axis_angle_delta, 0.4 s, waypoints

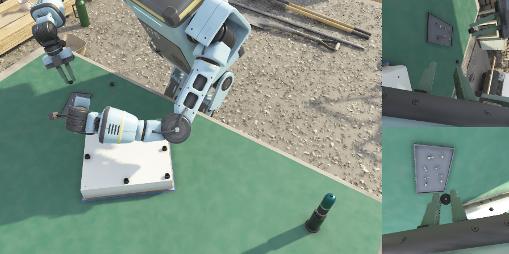R 430 -218 885, -2 43 -90, -89 41 21, 19. L 482 -9 908, -32 -74 -59, -59 -33 74, 33. Base. Camera 745 915 1819, -43 -49 -76, -76 65 0

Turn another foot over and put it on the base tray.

right position: 0.8 7.8 3.3; rotation: 0.78 -0.44 0.44 26.5; gripper: 0.0
left position: -2.2 -1.6 1.7; rotation: -0.58 0.58 0.57 26.3
